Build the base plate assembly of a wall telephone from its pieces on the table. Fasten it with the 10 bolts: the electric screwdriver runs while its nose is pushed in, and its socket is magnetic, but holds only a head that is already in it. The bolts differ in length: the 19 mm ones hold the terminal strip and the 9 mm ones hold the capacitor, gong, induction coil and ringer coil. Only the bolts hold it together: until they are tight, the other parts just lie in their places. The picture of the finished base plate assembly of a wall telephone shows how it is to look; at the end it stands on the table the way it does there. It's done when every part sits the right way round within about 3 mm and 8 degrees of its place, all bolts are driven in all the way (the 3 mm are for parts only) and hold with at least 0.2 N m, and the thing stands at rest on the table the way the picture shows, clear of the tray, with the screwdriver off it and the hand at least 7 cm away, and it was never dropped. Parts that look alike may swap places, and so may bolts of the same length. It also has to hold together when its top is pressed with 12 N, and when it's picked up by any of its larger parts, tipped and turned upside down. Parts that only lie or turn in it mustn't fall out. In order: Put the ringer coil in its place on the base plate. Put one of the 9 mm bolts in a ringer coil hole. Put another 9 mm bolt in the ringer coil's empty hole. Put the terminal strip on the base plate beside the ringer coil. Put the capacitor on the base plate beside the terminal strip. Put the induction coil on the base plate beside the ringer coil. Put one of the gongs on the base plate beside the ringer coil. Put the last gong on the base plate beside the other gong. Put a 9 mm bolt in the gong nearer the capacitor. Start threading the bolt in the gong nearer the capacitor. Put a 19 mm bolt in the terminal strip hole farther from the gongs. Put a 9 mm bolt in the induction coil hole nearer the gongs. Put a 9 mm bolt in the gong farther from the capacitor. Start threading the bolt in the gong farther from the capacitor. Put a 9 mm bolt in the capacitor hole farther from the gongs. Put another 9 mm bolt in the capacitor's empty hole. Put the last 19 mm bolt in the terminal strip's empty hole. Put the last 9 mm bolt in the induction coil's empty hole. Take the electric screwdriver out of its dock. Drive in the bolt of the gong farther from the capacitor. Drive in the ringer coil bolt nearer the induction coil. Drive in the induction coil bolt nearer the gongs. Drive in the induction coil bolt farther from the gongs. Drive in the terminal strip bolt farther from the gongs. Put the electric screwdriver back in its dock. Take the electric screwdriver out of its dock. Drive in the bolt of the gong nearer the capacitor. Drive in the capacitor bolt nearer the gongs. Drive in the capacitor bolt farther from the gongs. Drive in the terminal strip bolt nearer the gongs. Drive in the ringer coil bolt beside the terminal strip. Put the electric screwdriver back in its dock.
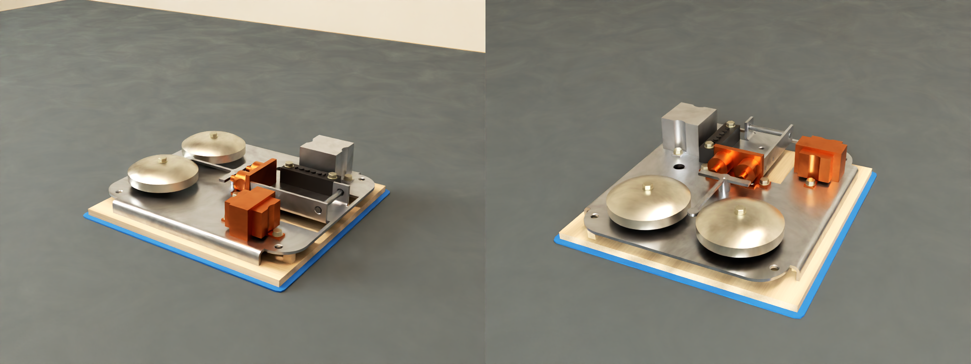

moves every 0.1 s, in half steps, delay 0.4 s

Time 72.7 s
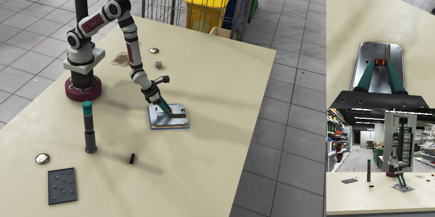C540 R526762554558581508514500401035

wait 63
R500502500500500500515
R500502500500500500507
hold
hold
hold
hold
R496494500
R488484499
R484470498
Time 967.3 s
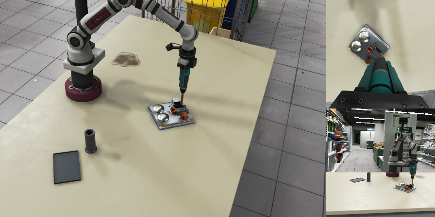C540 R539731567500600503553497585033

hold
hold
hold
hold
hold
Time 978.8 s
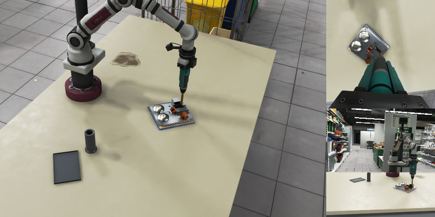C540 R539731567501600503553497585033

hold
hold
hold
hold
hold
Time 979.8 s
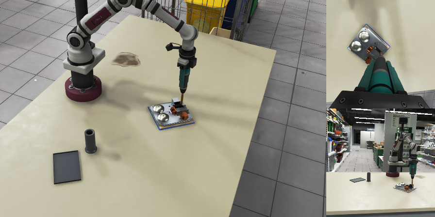C540 R539731567501600503553497584033

hold
hold
hold
hold
hold
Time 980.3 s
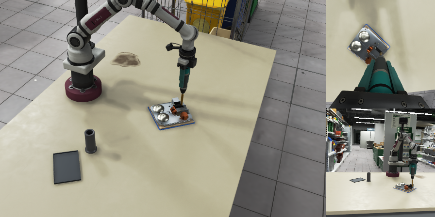C540 R539731567501600503553497585033

hold
hold
hold
hold
hold
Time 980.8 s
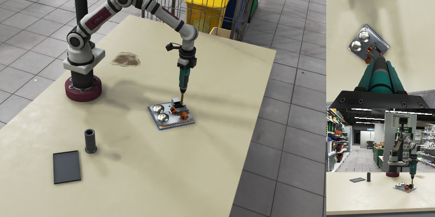C540 R539731567501600503553497585033

hold
hold
hold
hold
hold
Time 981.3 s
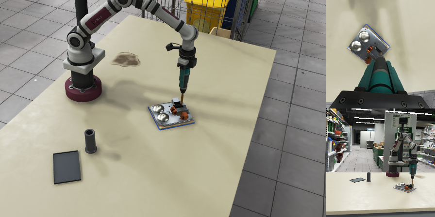C540 R539731567501600503553497585033

hold
hold
hold
hold
hold
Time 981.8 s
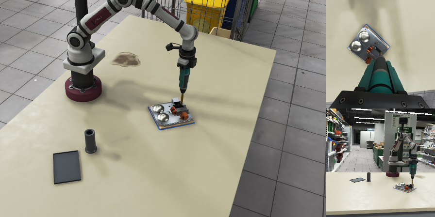C540 R539731567501600503553497585033

hold
hold
hold
hold
hold
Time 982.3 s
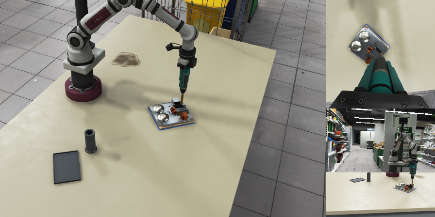C540 R539731567501600503553497585033

hold
hold
hold
hold
hold
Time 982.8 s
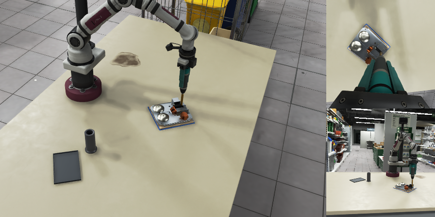C540 R539731567501600503553497585033

hold
hold
hold
hold
hold
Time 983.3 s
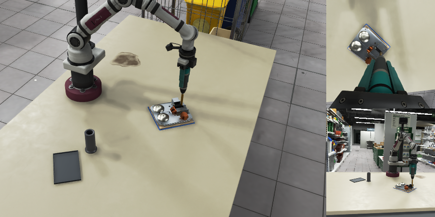C540 R539731567501600503553497585033

hold
hold
hold
hold
hold
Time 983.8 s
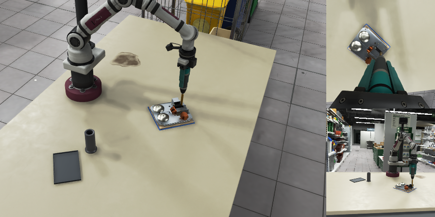C540 R539731567501600503553497585033

hold
hold
hold
hold
hold
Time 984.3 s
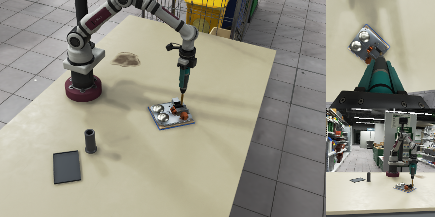C540 R539731567501600503553497585033

hold
hold
hold
hold
hold
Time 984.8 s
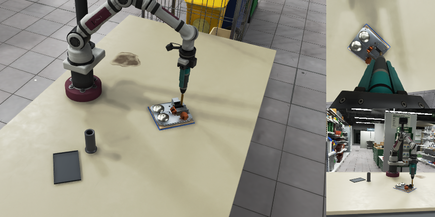C540 R539731567501600503553497585033

hold
hold
hold
hold
hold
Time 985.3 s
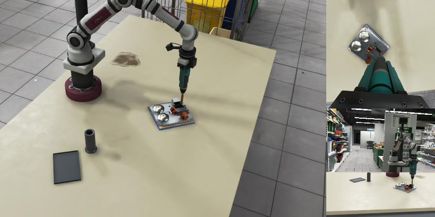C540 R539731567501600503553497585033

hold
hold
hold
hold
hold
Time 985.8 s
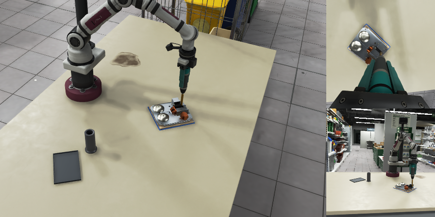C540 R539731567501600503553497585033

hold
hold
hold
hold
hold
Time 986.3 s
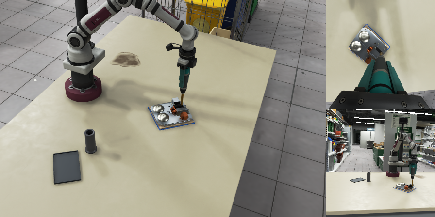C540 R539731567501600503553497584033

hold
hold
hold
hold
hold
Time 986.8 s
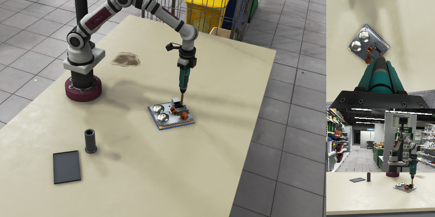C540 R539731567501600503553497584033

hold
hold
hold
hold
hold
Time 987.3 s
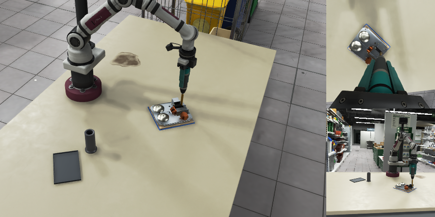C540 R539731567501600503553497585033

hold
hold
hold
hold
hold
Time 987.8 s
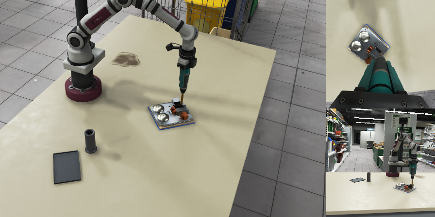C540 R539731567501600503553497584033

hold
hold
hold
hold
hold
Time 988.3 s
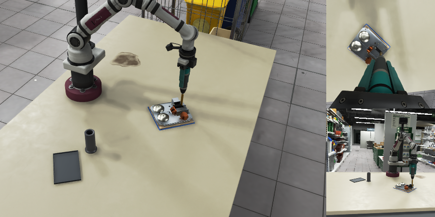C540 R539731567501600503553497585033

hold
hold
hold
hold
hold
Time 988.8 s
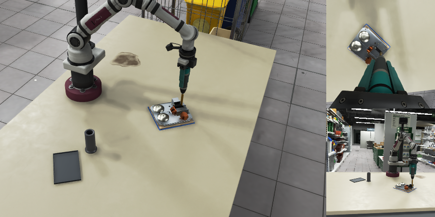C540 R539731567501600503553497585033

hold
hold
hold
hold
hold
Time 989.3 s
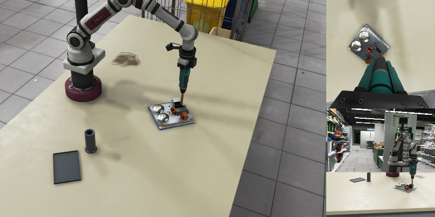C540 R539731567500600503553497585033

hold
hold
hold
hold
hold
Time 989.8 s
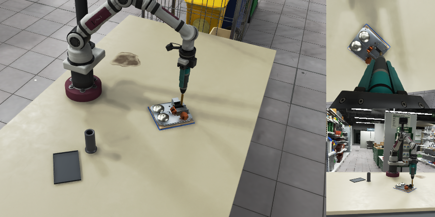C540 R539731567501600503553497585033

hold
hold
hold
hold
hold
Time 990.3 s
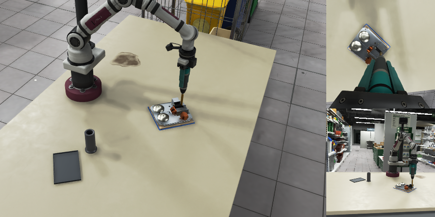C540 R539731567501600503553497585033

hold
hold
hold
hold
hold
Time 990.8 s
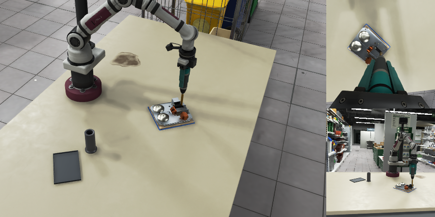C540 R539731567501600503553497585033

hold
hold
hold
hold
hold
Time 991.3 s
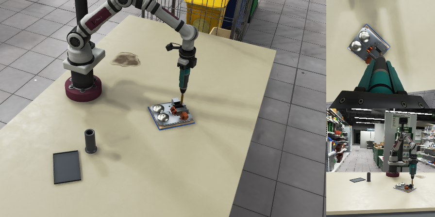C540 R539731567501600503553497585033

hold
hold
hold
hold
hold
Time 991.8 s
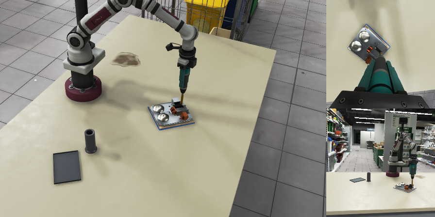C540 R539731567501600503553497585033

hold
hold
hold
hold
hold
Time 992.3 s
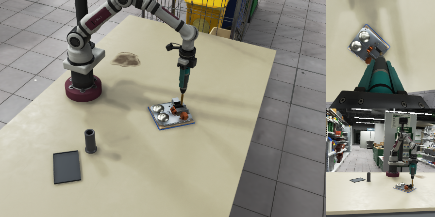C540 R539731567501600503553497585033

hold
hold
hold
hold
hold
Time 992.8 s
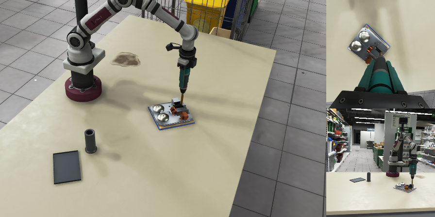C540 R539731567501600503553497585033

hold
hold
hold
hold
hold
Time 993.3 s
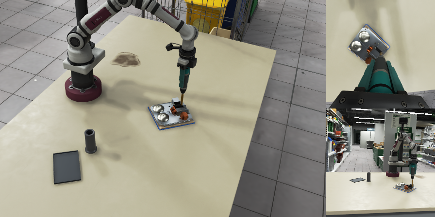C540 R539731567501600503553497585033

hold
hold
hold
hold
hold
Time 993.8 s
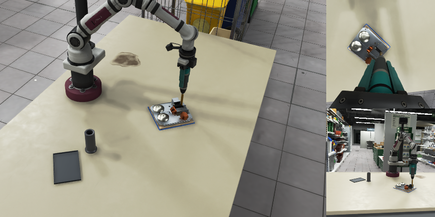C540 R539731567501600503553497585033

hold
hold
hold
hold
hold
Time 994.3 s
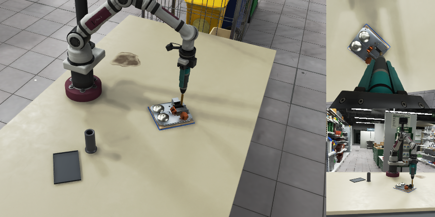C540 R539731567501600503553497585033

hold
hold
hold
hold
hold
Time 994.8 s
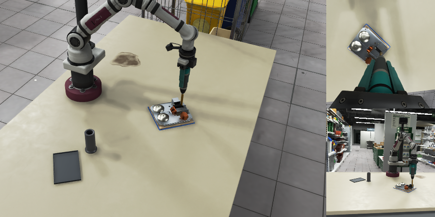C540 R539731567501600503553497585033

hold
hold
hold
hold
hold
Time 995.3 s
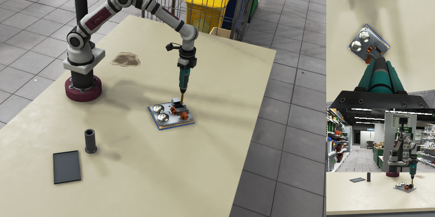C540 R539731567501600503553497585033

hold
hold
hold
hold
hold
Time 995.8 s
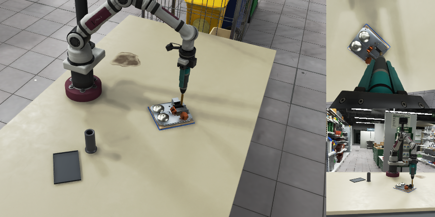C540 R539731567501600503553497585033

hold
hold
hold
hold
hold
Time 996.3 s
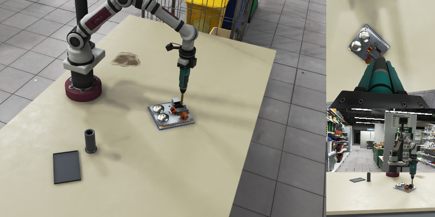C540 R539731567501600503553497584033

hold
hold
hold
hold
hold
